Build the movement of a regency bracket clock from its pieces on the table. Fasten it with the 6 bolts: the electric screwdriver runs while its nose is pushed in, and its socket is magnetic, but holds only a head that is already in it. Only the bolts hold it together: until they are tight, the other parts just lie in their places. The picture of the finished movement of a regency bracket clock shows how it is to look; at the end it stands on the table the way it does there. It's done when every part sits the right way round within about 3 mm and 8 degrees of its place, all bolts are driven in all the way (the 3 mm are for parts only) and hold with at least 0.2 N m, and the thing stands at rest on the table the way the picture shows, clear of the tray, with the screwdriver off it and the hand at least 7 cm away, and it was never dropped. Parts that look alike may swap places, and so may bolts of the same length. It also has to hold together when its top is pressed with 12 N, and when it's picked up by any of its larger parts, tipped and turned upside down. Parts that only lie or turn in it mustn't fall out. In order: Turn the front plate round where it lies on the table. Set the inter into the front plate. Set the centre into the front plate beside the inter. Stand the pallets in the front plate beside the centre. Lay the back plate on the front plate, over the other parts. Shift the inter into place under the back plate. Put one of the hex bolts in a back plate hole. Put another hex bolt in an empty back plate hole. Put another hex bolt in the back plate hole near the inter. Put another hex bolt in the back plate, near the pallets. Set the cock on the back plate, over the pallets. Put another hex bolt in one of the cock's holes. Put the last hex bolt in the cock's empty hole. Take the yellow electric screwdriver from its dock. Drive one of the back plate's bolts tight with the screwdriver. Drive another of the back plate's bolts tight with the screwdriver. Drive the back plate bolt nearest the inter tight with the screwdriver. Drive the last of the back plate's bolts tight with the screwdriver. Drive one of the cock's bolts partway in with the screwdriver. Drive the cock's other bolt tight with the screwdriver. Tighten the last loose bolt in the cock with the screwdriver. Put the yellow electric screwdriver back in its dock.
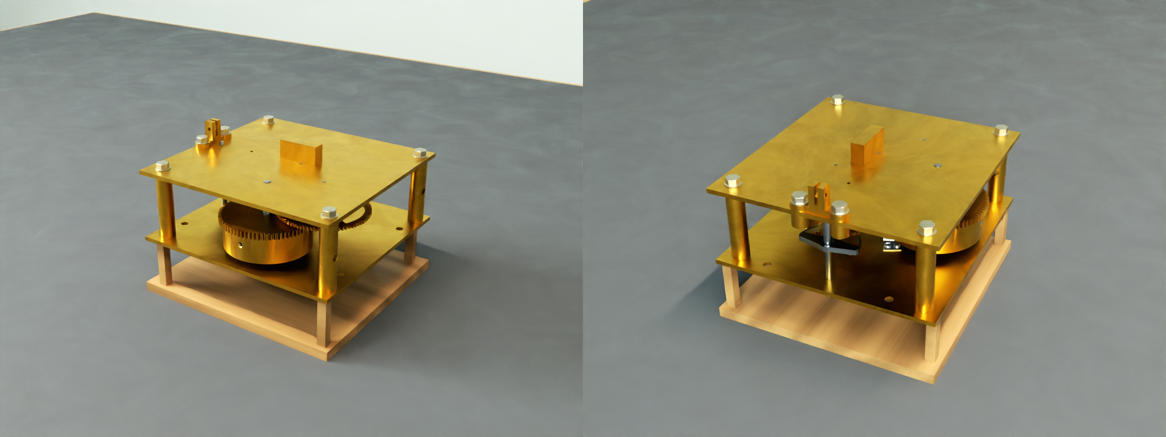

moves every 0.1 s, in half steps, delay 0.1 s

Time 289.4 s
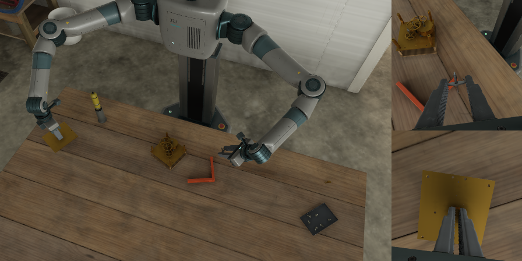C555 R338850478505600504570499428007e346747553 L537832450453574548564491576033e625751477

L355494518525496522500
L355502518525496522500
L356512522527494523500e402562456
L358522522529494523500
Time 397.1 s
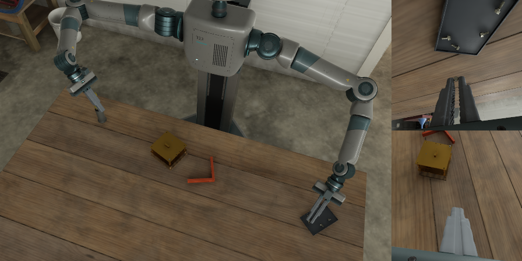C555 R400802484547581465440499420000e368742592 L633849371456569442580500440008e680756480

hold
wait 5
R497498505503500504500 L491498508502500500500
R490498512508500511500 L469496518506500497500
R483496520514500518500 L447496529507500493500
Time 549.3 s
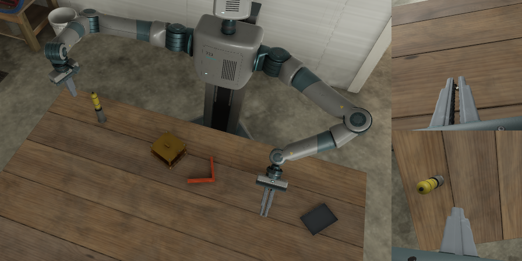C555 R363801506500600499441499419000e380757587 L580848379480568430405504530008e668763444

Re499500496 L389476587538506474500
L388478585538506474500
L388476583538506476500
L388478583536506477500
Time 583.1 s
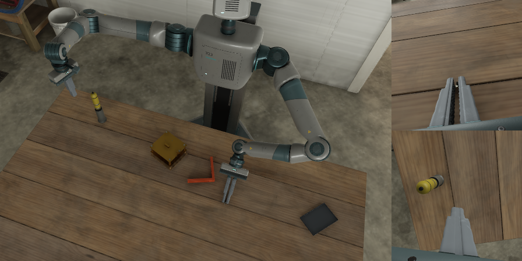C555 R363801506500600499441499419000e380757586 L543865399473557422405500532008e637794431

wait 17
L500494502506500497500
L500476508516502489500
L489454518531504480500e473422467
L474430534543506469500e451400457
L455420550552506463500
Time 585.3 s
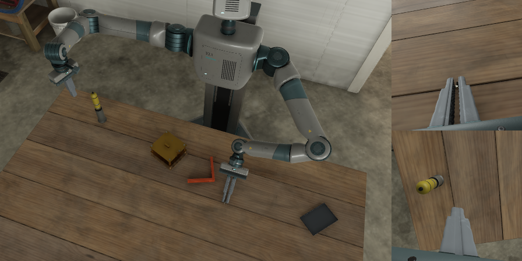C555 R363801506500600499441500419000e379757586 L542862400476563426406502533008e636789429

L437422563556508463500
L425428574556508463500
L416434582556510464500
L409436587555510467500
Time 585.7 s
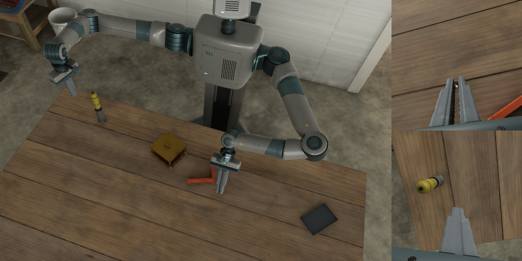C555 R363801506500600499441500419000e380756587 L534851408488584448408510538008e622773421

L405440588553510471500
L403444588551508472500
L403452586550510474500
L401458587550510474500
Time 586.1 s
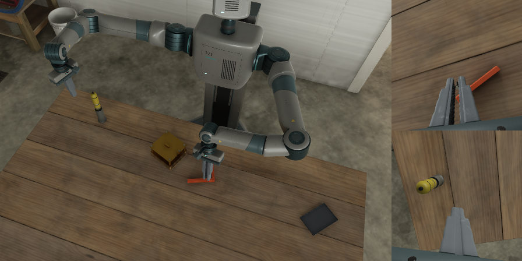C555 R363801506500600499441500419000e380756587 L519841421502597475412514546008e600763417

L401462589552510475500
L402468591554510475500
L404476590558510474500
L407486588559510476500
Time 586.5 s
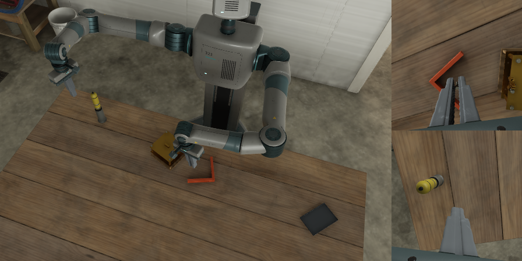C555 R363801506500600499441499419000e380756587 L503835435516599502417512555008e576761420

L418494579559510476500e359534552
L434502568551510480500e376520553
L449510551540506486500e397510549
Re499498496 L464516536529504490500
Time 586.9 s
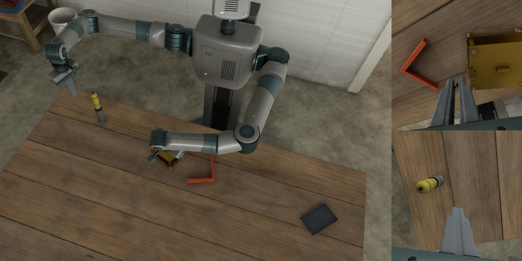C555 R363801506500600499441499419000e380757587 L489834447530590532422504562008e554766427

L480524520e454520527
L494528511
hold
hold
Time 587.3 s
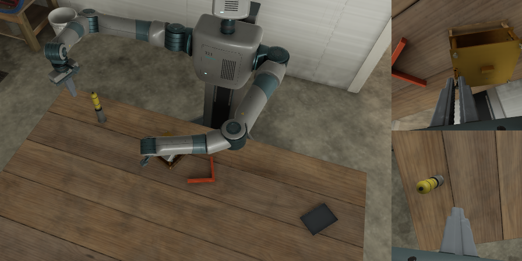C555 R363801506500600499441499419000e380756587 L484837452535584543423500564008e545769432

hold
L502500502
hold
hold
L502498502
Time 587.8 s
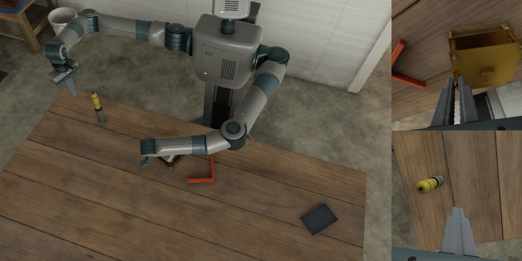C555 R363801506500600499441499419000e380756587 L484838452535584542423500564008e545769432

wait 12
L502500502
L502510500
L502520500
L504526499
L504526499
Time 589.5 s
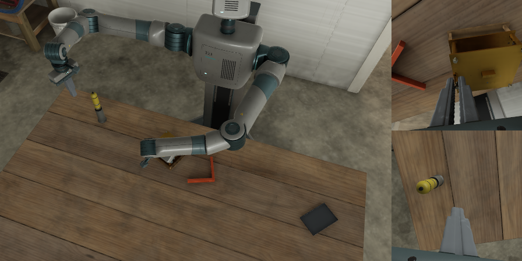C555 R363801506500600499441499419000e380756587 L484840452535584543423500564008e545770432

hold
hold
hold
hold
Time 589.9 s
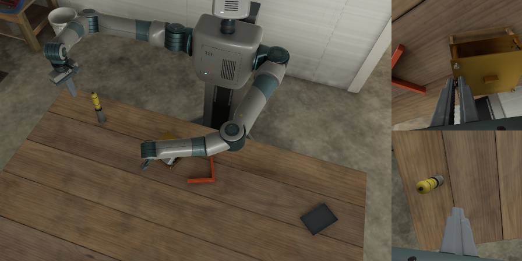C555 R363801506500600499441500419000e380756587 L484843451535584542423500564008e545773432

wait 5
L504500501
L504502499
L504502499500502500500
L504502501
hold
L502502502
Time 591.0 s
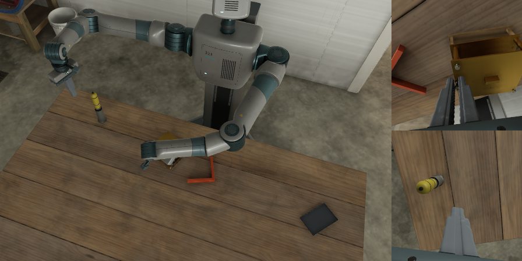C555 R363801506500600499441499419000e380756587 L484843451535584542423500564008e544773432

L500502500
L500502498
L499502496
hold
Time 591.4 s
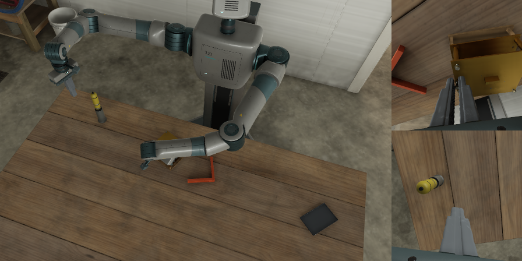C555 R363801506500600499441499419000e380756587 L484843451535583542423500564008e544773433

L502502498495500505500
L502498502489500508500
L503496504484500513500
L505496505482500514500e529478480
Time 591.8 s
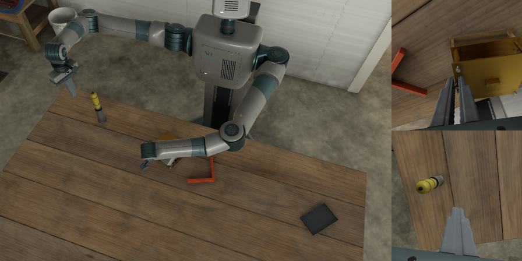C555 R363801506500600499441500419000e380756587 L484844450534585541423500564008e545773432

Re499504494 L505498505485500515500
L505500507485500515500
L505498507485498515500
L505500505484498513500
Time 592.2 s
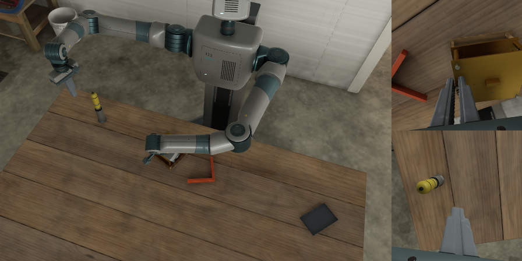C555 R363801506500600499441500419000e380757586 L484844451527591532424500564008e550769429

L505500503488500511500
hold
hold
L502498502
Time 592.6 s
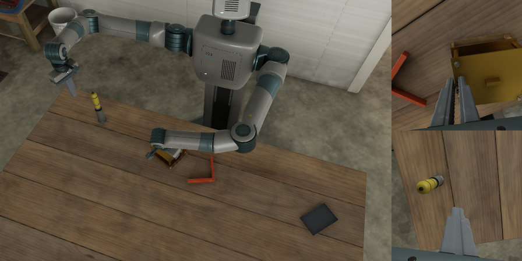C555 R363801506500600499441499419000e380757587 L485844452521594525423500564008e554767427

hold
hold
hold
hold
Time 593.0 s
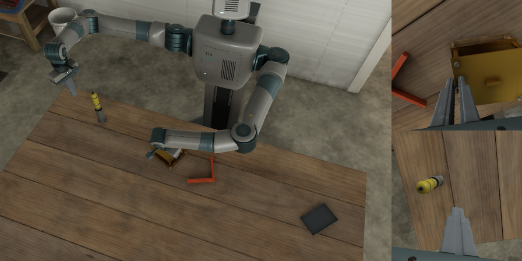C555 R363801506500600499441500419000e380757587 L485844452521595525423500564008e554767427

hold
hold
L500498502
L500498500
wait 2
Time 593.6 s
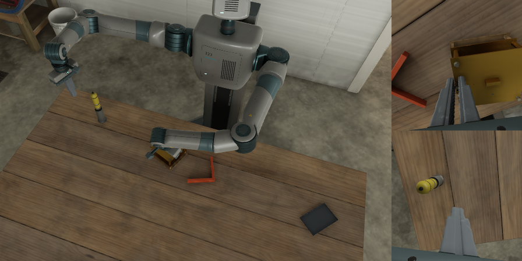C555 R363801506500600499441500419000e380757587 L484844452521594525423500564008e554767427

hold
hold
hold
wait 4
L502498502500500500514
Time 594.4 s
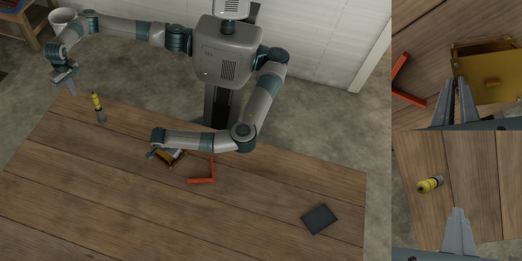C555 R363801506500600499441500419000e380757587 L484844452521594525423500564008e554767427

L502498502500500500506
hold
hold
hold
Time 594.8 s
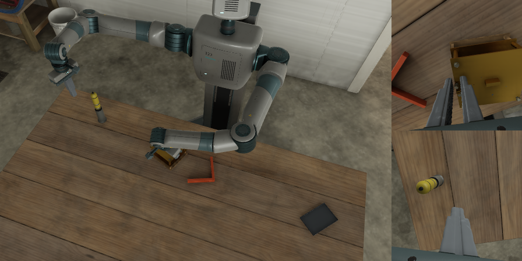C555 R363801506500600499441500419000e380757587 L484844452521594525423500564014e554767427

L502486502
L502472502
L502460502
L502460502
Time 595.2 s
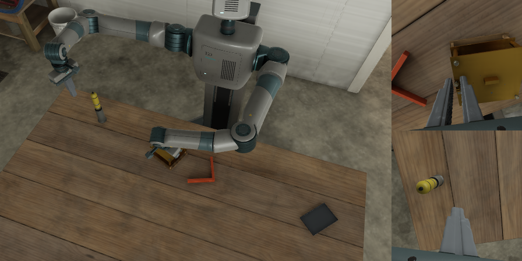C555 R363801506500600499441500419000e380757587 L484842452521594525423500564014e554766427

L502470502
L502482502
hold
L502496502
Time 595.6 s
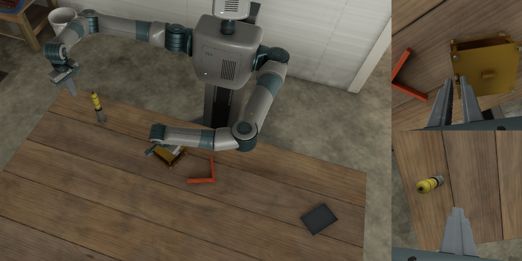C555 R363801506500600499441500419000e380757587 L484838452521594525423500564014e554763427

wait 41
B499500500
B490500500
B476500501
B462500502
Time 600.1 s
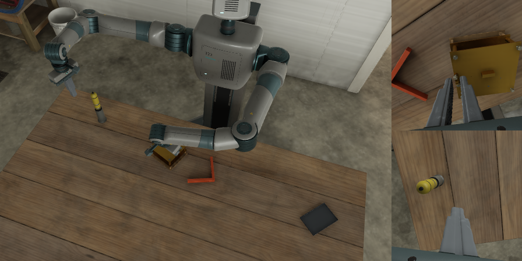C555 R363801507500600500441500419000e380757588 L484838452521594525423500564014e555763428

B458500501
B465500501
B481500500
hold
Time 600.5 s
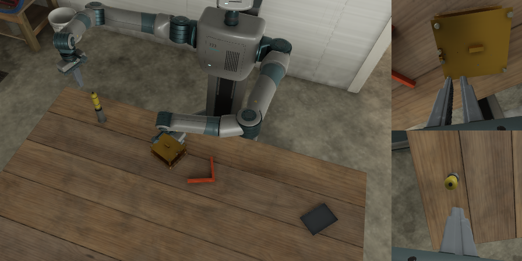C555 R369800523500600499441499419000e385757602 L490836469521595525423500564014e560763442

hold
hold
hold
hold
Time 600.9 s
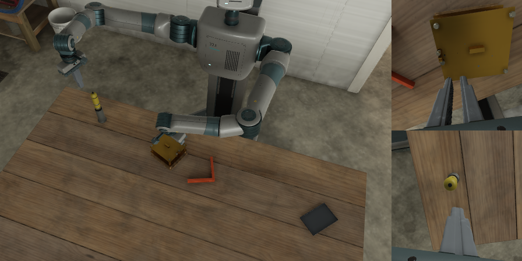C555 R369802521500600500441500419000e385757602 L490838467521594526423500564014e560763443

hold
hold
hold
hold
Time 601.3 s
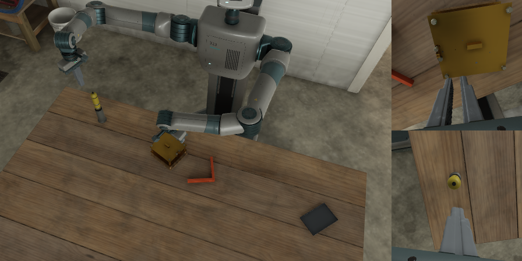C555 R369801523500600499441499419000e385757603 L490837469521595525423500564014e560763443

hold
hold
hold
hold
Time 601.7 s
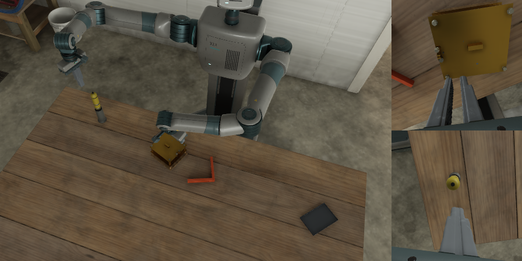C555 R369801522500600499441500419000e385757603 L490838468521594525423500564014e560763443

hold
hold
hold
R504498501500500500540
R518496497500496500540
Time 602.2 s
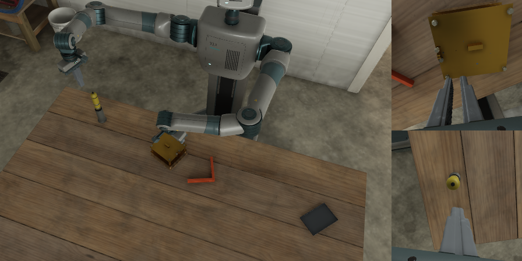C555 R369801522500600499441500419000e385757603 L490838468521594525423500564014e560763443

R537496491500490500540
R558496483500484500525
R569498478500482500500
R561506480500484500500
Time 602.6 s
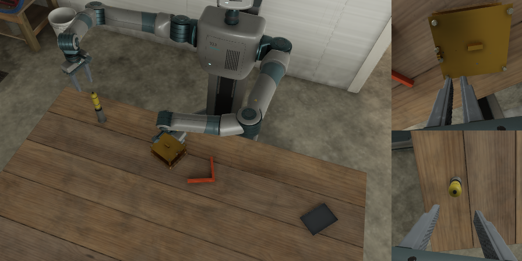C555 R374801520500600499446500416064e385757602 L490838468521594525423500564014e560763443

R544512487500488500500
R526514495
hold
hold
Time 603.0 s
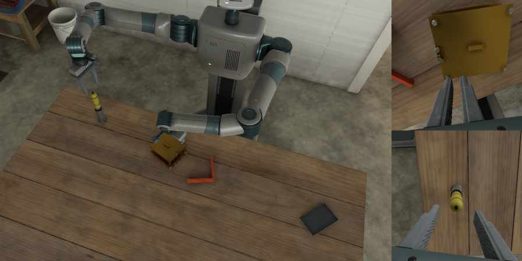C555 R381803518500600500451500413064e385757600 L490838468521594525423500564014e560763443

hold
hold
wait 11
R504504499500500500492
R504518499
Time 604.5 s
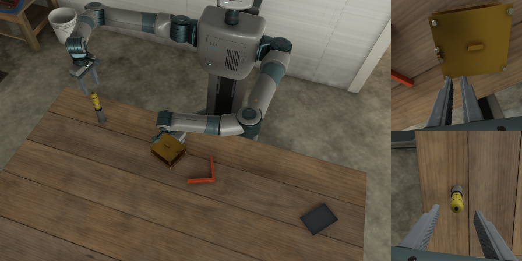C555 R381803518500600499451500413064e385757601 L490838468521594525423500564014e560763443

R504538499
R502562502
R502576502
R501586504
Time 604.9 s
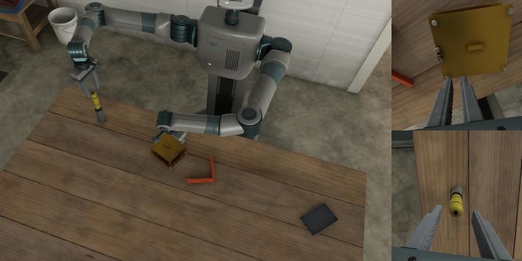C555 R381810518500600500451500413056e385758601 L490838468521594525423500564014e560763443

R501586504
R500586502498498500500
R500580502
R500568502
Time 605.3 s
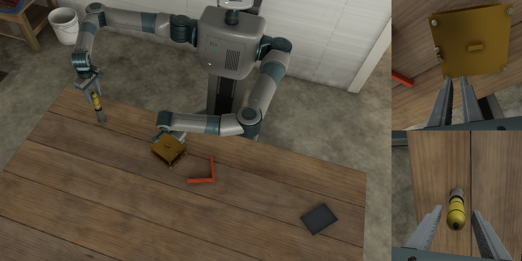C555 R381824518500600500451500413056e385759603 L490838468521594525423500564014e560763443

R500548502
R502526502
hold
hold
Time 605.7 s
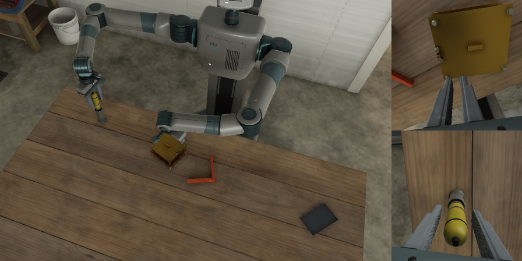C555 R381832518500600499452500412056e385761603 L490838468521594525423500564014e560763443

R502498502
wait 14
R502500502
R502506502
R503514504
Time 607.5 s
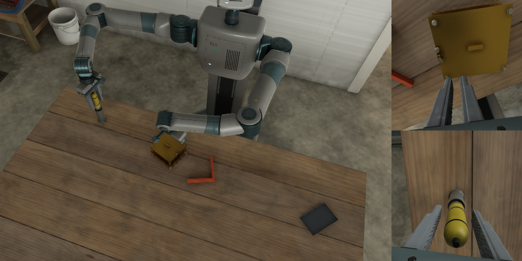C555 R381832518500600499452499412056e385761604 L490838468521594525423500564014e560763443

R503520504500500502500
R505520503
R504514501
hold
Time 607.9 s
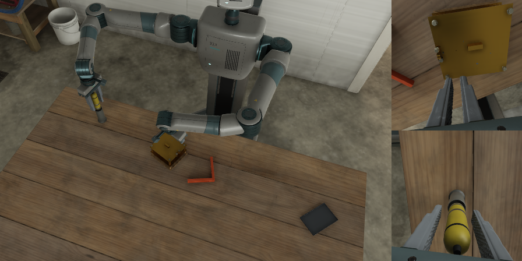C555 R381836519500600499452499412056e385761604 L490838468521594525423500564014e560763443

hold
hold
R502496502500500500460
R502496502500500500460
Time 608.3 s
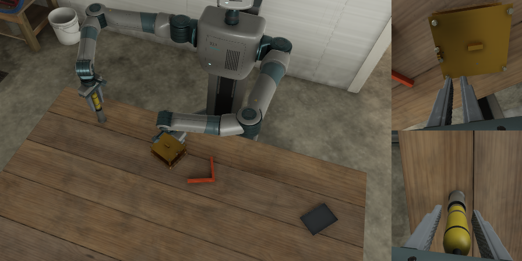C555 R381836518500600499452499412054e385761603 L490838468521594525423500564014e560763443

R502496502500500500461
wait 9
R502492502
R503476504
R503454504
R502424502
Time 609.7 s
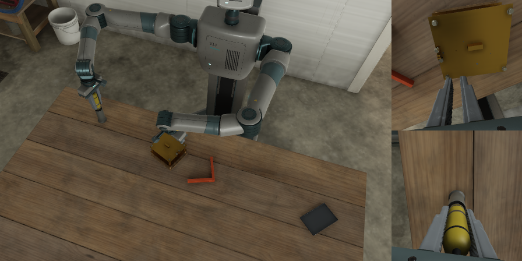C555 R381836518500600500452499412031e385761604 L490838468521594525423500564014e560763443

R502404500
R502396500
R504396501
R504404501
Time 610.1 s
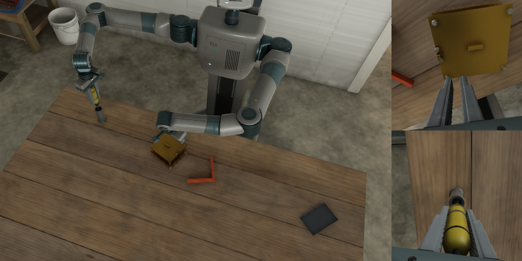C555 R381823518500600499452499412031e385760604 L490838468521594525423500564014e560763443

R504412501
R502426502
R502442502
R502462502
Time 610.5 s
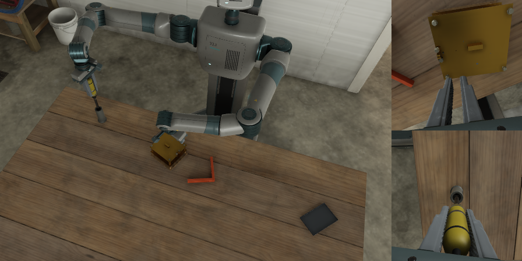C555 R381809518500600499452499412031e385758602 L490838468521594525423500564014e560763443

hold
hold
hold
hold
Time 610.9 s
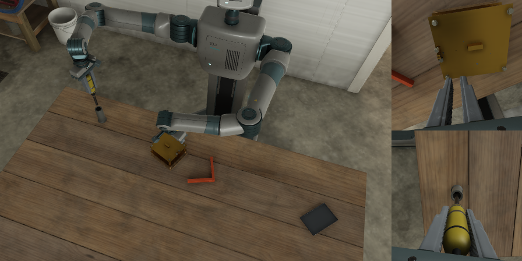C555 R381805518500600499452499412031e385758601 L490838468521594525423500564014e560763443

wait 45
R506496499 L506498501
R522492488 L524494497498500502500
R543488471e493488467 L549488490496500503500
R570482452 L584482481493500505500
R593478435e491476424 L611478476491500508500
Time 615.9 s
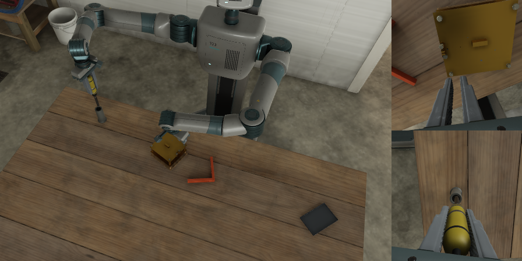C555 R384805516500600499452499412031e384757600 L494837467520595524423500564014e563763442

R605476424 L629474471491500508500
R610474417 L633468472491500508500
R610474415e498470388 L633468472491500508500e642472478
R610474415 L634470476491500508500
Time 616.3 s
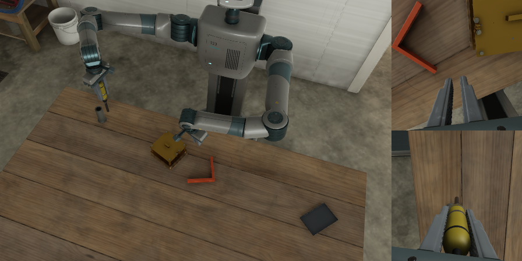C555 R400801504499600500452499412031e383754587 L513833463516597519423500564014e584759436

R610472417 L634470478491500508500
R614470418 L635466480491500508500
R618472418 L634462478491500506500e647474512
R620474417e529466370 L636460475491500506500
